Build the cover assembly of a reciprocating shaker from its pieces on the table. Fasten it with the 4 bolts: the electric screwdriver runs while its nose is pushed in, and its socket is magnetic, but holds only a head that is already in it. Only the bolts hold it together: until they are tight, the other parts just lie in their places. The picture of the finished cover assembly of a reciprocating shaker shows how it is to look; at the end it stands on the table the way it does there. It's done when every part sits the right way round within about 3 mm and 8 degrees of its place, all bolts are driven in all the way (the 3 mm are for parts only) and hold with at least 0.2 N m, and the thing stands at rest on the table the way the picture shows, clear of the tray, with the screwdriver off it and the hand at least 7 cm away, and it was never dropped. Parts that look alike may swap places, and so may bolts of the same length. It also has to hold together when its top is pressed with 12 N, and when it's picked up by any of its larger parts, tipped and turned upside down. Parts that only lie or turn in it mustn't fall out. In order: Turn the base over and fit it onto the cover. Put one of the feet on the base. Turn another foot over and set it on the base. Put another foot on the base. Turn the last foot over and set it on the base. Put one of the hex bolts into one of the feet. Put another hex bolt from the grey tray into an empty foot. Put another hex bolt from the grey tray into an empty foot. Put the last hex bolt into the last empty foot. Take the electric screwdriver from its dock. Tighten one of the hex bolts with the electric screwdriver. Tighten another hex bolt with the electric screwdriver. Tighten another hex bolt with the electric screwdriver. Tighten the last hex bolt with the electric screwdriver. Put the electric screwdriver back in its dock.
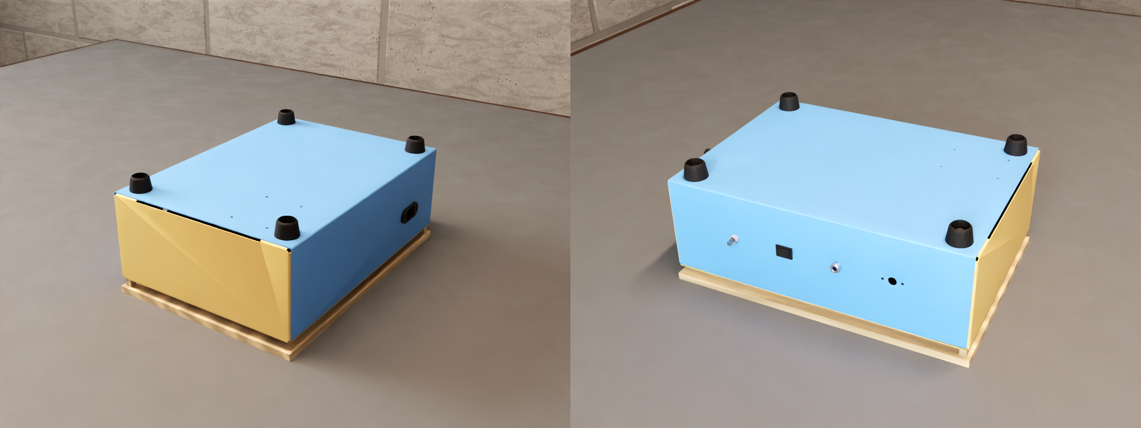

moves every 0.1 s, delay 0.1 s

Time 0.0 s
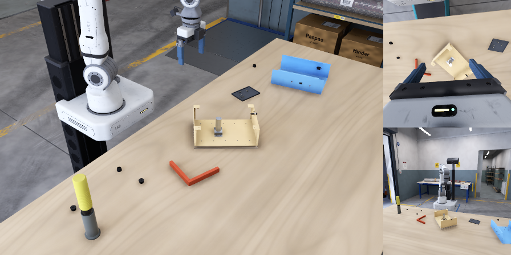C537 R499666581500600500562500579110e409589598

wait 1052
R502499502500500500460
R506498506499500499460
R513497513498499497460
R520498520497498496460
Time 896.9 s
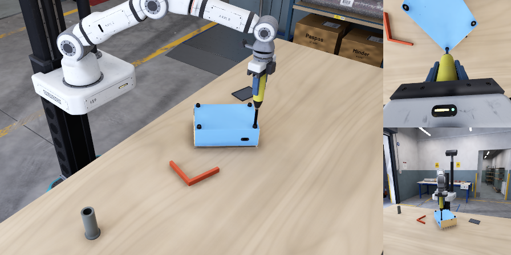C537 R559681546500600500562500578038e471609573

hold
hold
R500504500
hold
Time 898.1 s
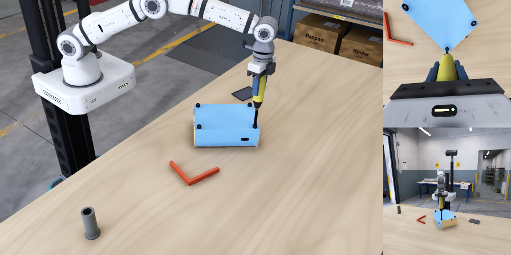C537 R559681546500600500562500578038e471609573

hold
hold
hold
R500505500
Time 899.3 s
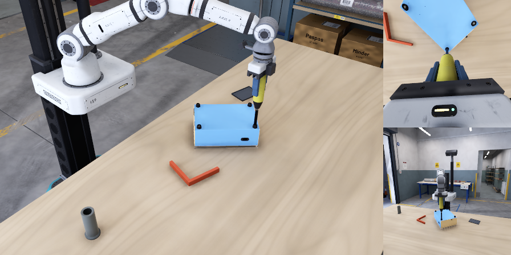C537 R559682546500600500562500578038e471609573

R501504499
hold
hold
R500505500
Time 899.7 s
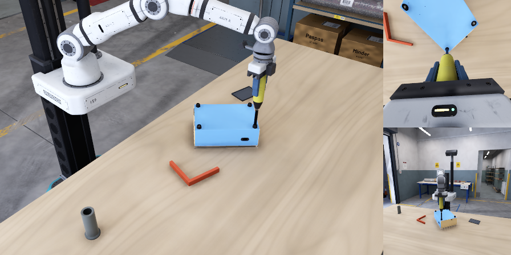C537 R559682546500600500562500578038e471610573

hold
hold
R501504499
hold
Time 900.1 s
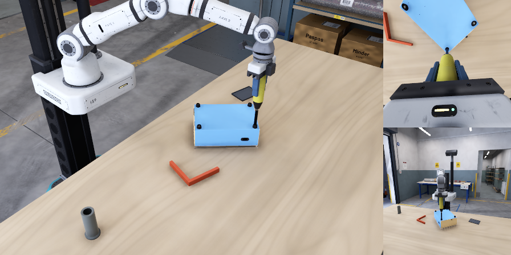C537 R559682546500600500562500578038e471609573

hold
R500505500
hold
hold
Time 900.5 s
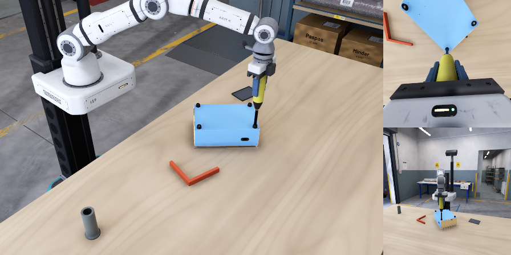C537 R559682546500600500562500578038e471610573

hold
hold
hold
hold
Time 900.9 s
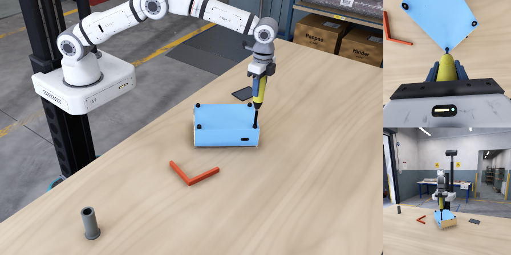C537 R559682546500600500561500579038e471609573

R501505499
hold
hold
hold
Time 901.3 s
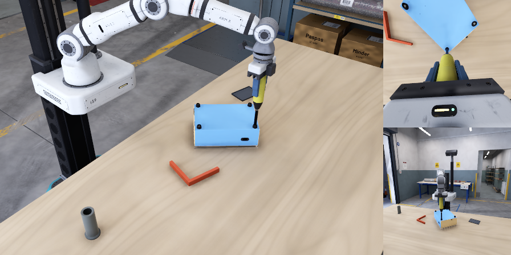C537 R559682546500600500561500579037e471610573

R500505500
hold
hold
hold
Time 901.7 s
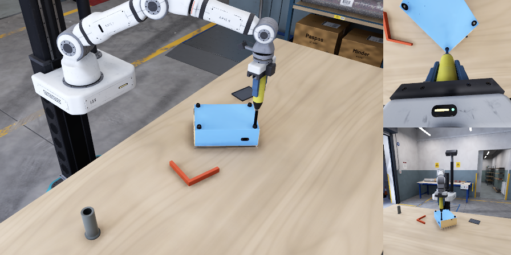C537 R559682546500600500562500578037e471609573

hold
hold
hold
hold
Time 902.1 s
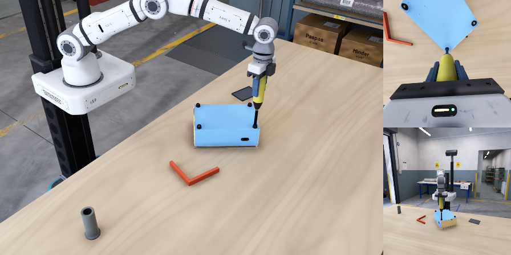C537 R559682546500600500562500578037e471609573

hold
hold
hold
hold
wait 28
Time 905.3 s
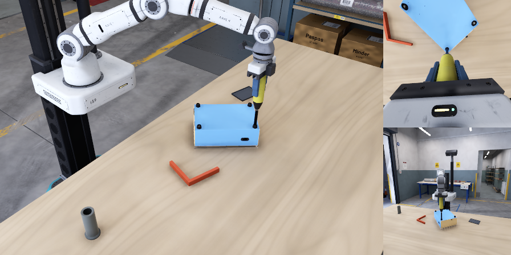C537 R559682546500600500562500578037e471609573

hold
hold
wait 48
R500502499
R500498499
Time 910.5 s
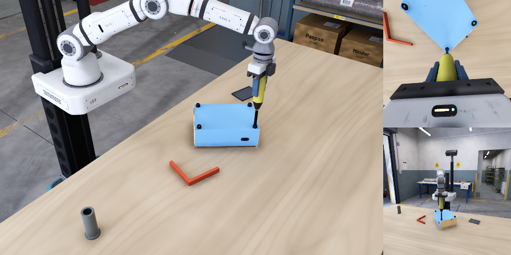C537 R559682546500600500562500578037e471609573

R497491497
R493483495
R484474489
R473468482
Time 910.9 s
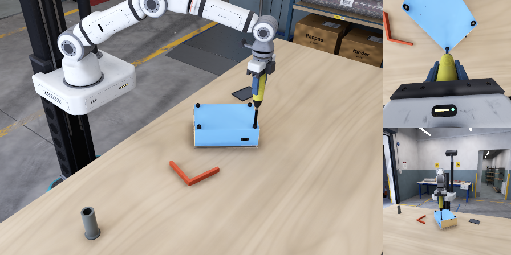C537 R558678545501600501562498578037e470607573

R467472476
R463479472
R459484469
R457488468
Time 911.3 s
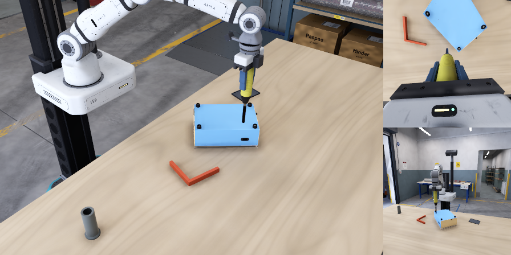C537 R544669534500600500562500578037e460596570

R456490468
R456490468
R457490468
R458492468
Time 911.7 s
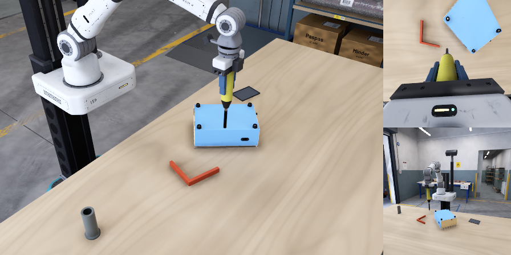C537 R526665521500600500562500578037e448586566

R459494467
R459494466
R459494465
R459496464
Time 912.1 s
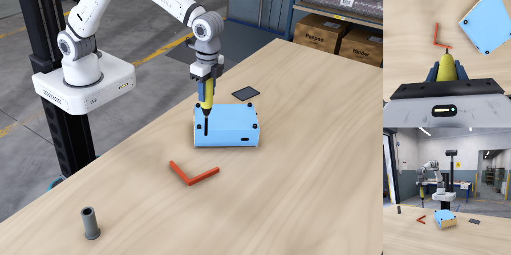C537 R509663507500600500562500578037e439580562

R458497463
R456497463
R454496465
R454497467
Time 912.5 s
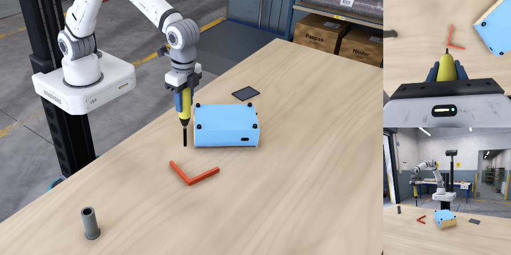C537 R491662492500600500562500578037e430578557

R455497468
R456498468
R456497468
R457496467
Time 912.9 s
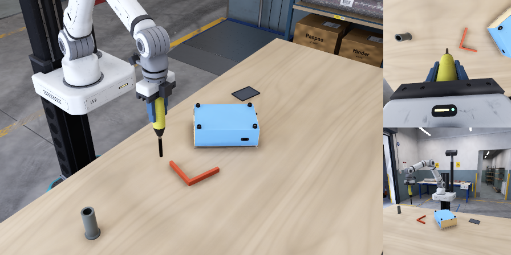C537 R475662480500600500562500578037e422577552

R457497466
R456500466
R455502467
R456503469499500500500
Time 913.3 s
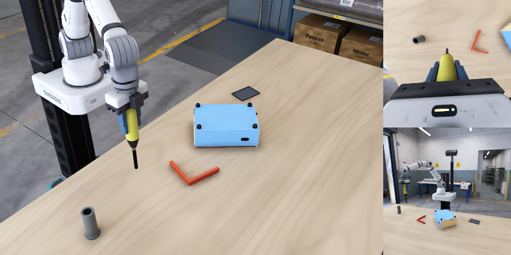C537 R455662465500600501562499578037e416578545

R456504469
R456506469
R458508468
R462510469
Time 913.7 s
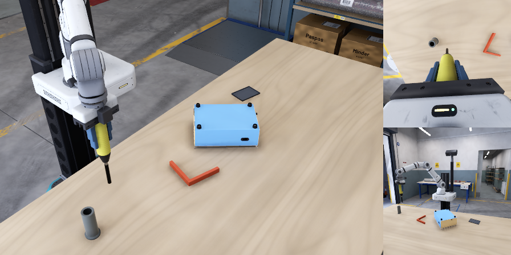C537 R437664452500600500562500579037e409582538

R469512473
R476514479
R484514487
R491510494
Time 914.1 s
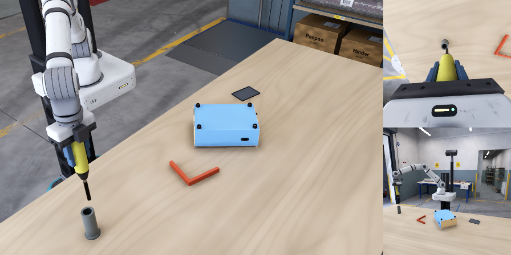C537 R425670441500600500562500579037e404588530

R497505499
hold
hold
hold
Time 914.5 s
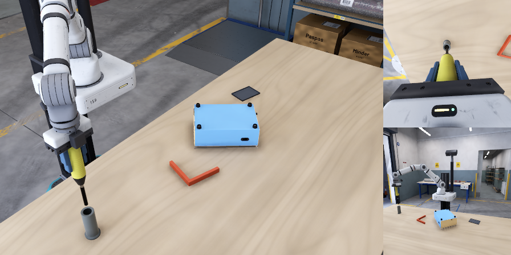C537 R424673440500600500562500579037e404590528

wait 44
R499499500
R499502500
R498507500
R498516500
R498524500
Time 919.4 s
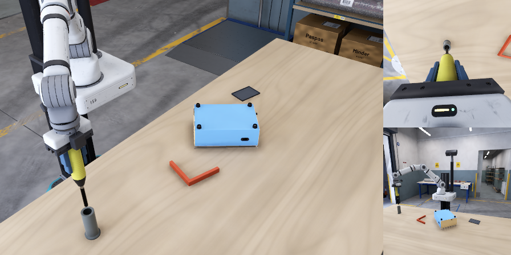C537 R423675440500600500562500579037e403590527

R499529499
R500529499
R501530500
R501530501
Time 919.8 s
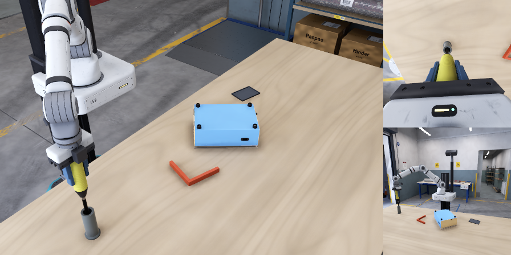C537 R423686440500600500562500579037e404594524

R501528502
R500523501
R499517501
R499512500
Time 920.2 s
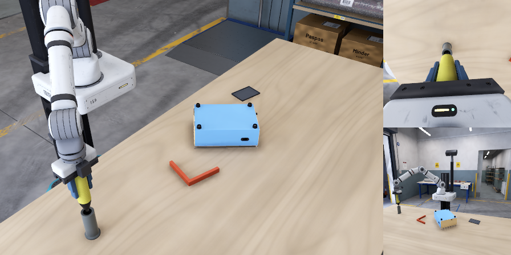C537 R423697440500600500562500579037e405598521

R499508500
R500507501
R500505502
R501503501
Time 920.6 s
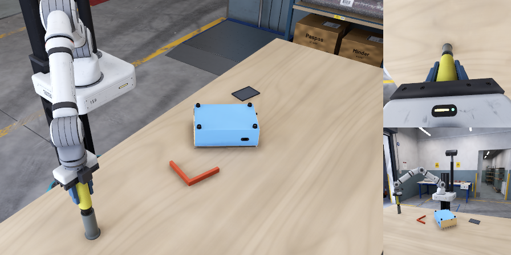C537 R423703440500600500562500579037e405600520

hold
R501500500500500500519
hold
hold
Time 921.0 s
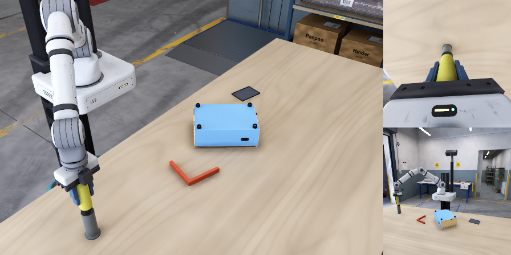C537 R423704440500600500562500579037e405601519

hold
hold
hold
hold
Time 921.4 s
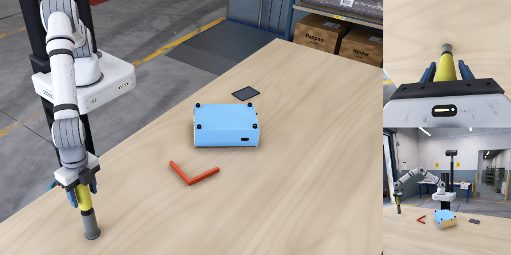C537 R423704440500600500562500579056e405601519

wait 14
R500498500
R500494500
R500487500
R500477500
R500468500
